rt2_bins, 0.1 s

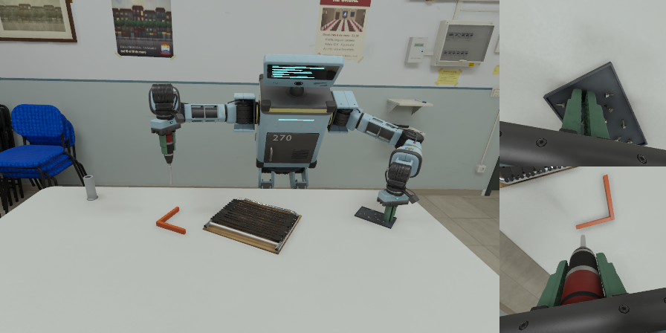R 450 -538 287, 0 1 -100, 89 -46 -1, 37. L 505 351 15, 0 0 -100, 15 -99 0, 6. Base. Camera 1504 -263 654, -92 3 -38, 3 100 2

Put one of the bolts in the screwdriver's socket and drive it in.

0 128 128 128 128 128 128 254 127 129 130 128 128 130 246 128 128 128
